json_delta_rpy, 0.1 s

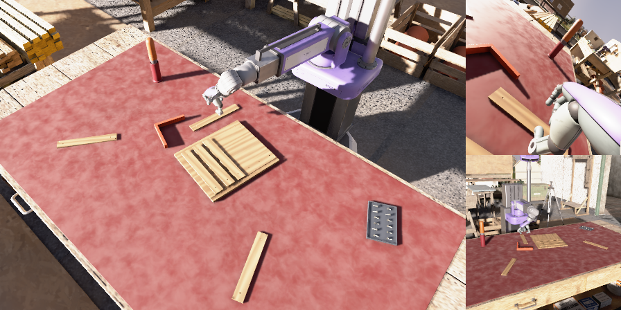R 602 -177 55, 1 5 -100, -20 -98 -5, 24, tips 16 18 106, 16 78 105, 7 36 87, -9 32 78, -18 32 70. Base. Camera 1370 607 1092, -47 -42 -77, -66 75 0

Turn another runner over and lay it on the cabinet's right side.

{"arm": {"position": {"x": 0.0, "y": 0.0, "z": -4.0}}}
